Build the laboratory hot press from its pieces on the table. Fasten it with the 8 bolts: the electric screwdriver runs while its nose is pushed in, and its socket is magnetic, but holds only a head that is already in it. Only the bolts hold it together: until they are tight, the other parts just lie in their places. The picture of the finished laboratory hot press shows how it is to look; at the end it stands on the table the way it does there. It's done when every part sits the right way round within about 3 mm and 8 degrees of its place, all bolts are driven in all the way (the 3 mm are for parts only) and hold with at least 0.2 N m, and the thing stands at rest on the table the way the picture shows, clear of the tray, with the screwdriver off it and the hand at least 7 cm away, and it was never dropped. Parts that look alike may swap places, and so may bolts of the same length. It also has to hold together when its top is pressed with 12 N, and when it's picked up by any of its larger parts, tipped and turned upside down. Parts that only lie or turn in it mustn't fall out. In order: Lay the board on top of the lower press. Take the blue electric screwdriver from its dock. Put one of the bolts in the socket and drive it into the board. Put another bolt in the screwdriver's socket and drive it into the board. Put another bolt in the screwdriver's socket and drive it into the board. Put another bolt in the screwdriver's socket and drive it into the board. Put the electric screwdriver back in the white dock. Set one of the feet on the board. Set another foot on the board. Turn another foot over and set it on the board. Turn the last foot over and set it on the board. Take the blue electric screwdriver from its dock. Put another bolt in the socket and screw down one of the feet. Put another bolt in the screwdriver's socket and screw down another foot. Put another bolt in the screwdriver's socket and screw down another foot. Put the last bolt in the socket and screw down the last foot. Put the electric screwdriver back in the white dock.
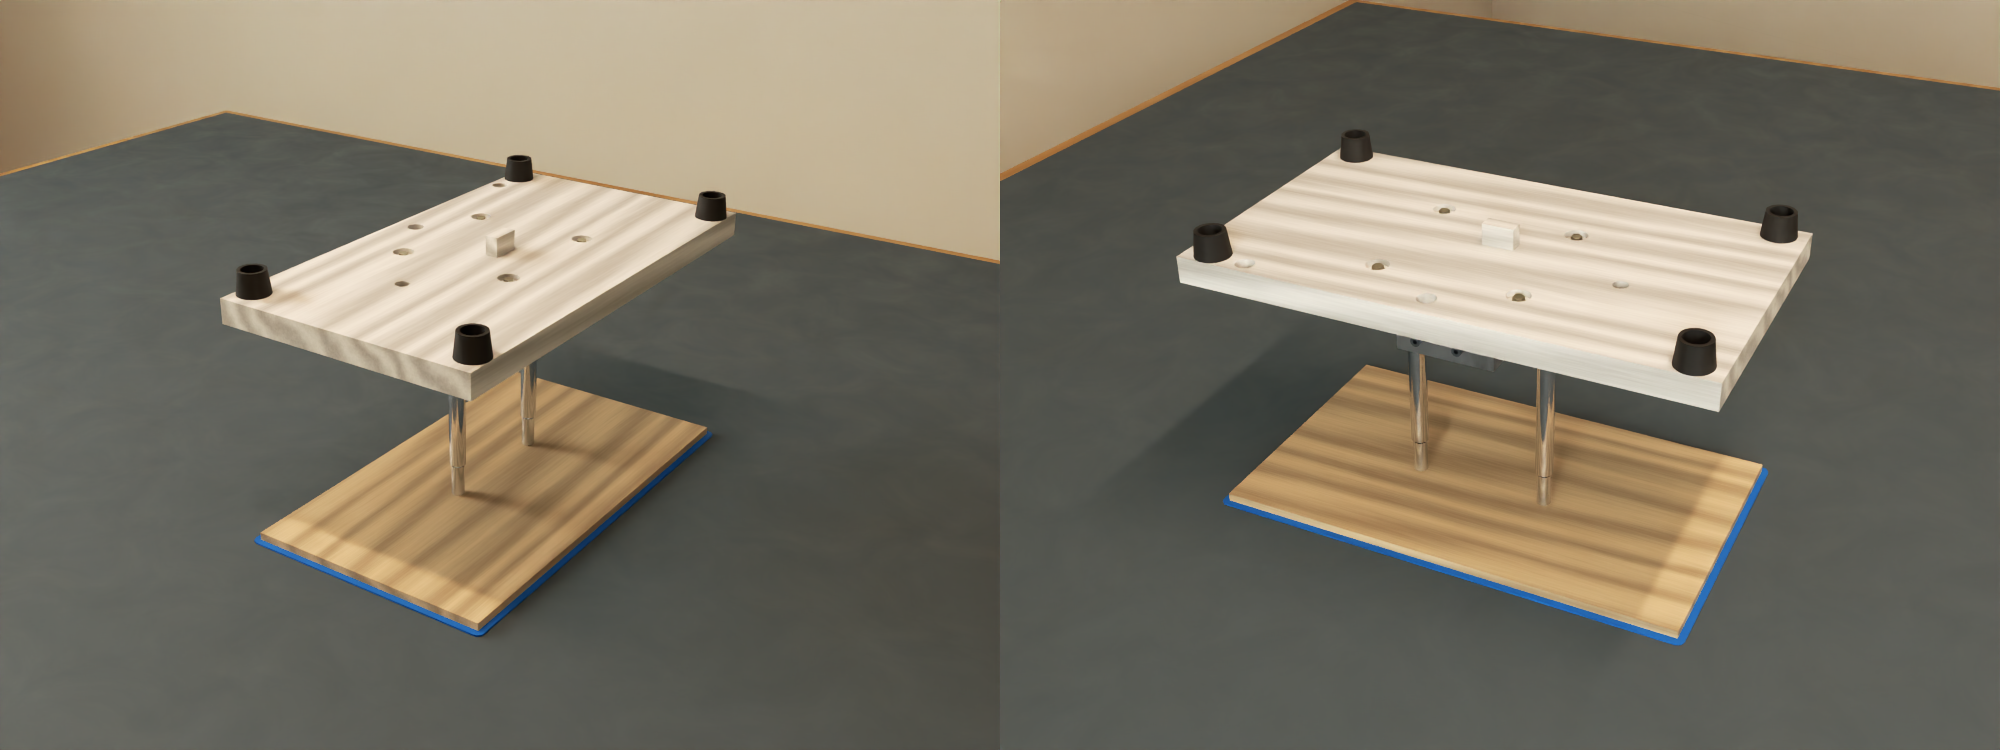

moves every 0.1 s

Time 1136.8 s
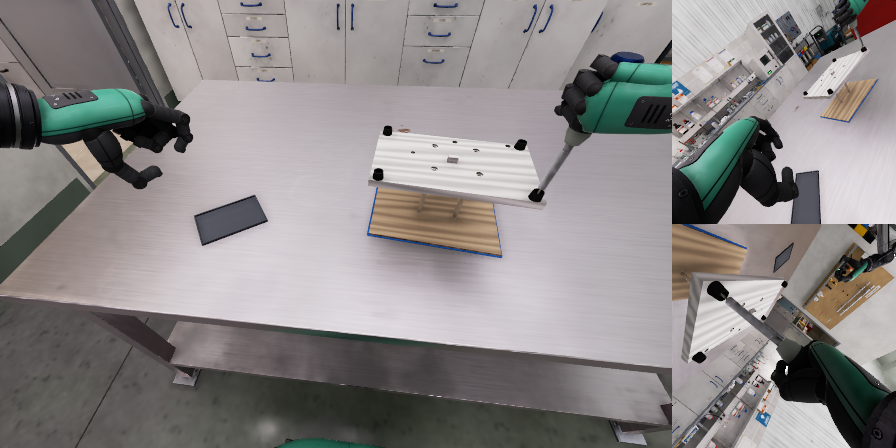C549 R581547352505510599401515503000t535564603i520539566m505537566r491534562l478532559e614572231 L442560332523594525438534430017t517476607i517430608m507457574r490460566l479461560e394584251 E507539

R500501499
R500502500
R500503500
R500503500
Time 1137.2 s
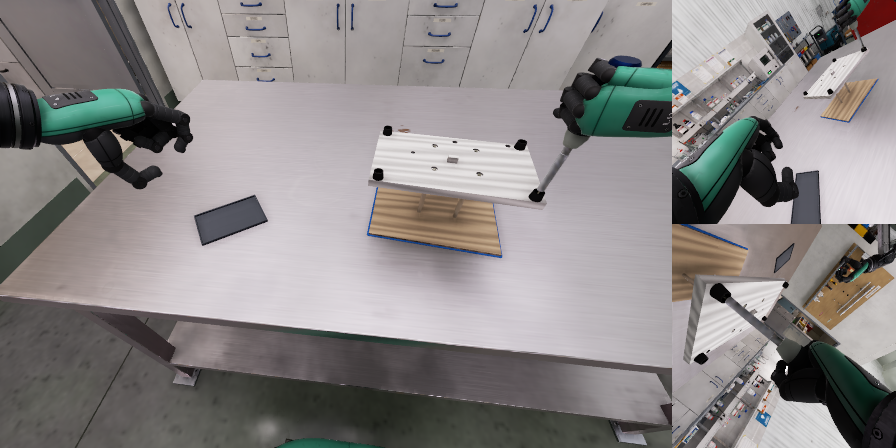C549 R582548352505510599401515503000t535564603i520539566m505537566r491534562l477532559e614572230 L442560332523594525438534430017t517476606i517430608m507457574r490460566l479461560e394584251 E507539

R500502500
R500501500
R500501499
hold
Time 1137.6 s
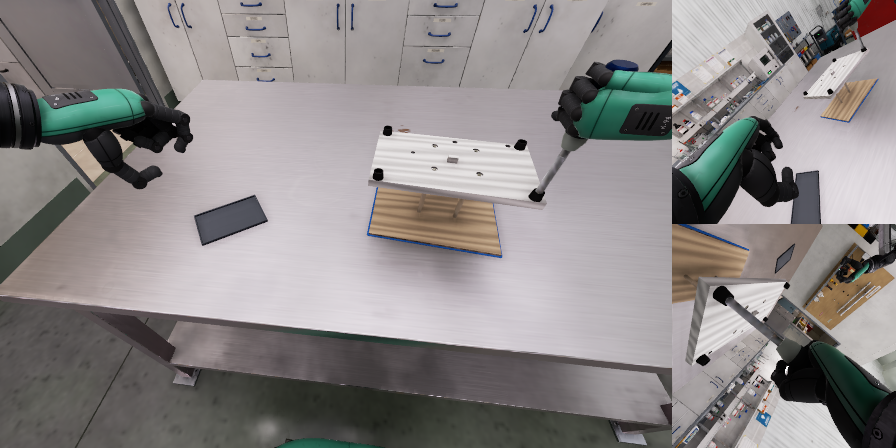C549 R582549352505510599401515503000t535564603i520539566m505537566r491534562l477532559e614573230 L442560332523594525438534430017t517476607i517430608m507457574r490460566l479461560e394584251 E507539

R500500499m500508495r499508494l501508490
R500501500
hold
R500499500
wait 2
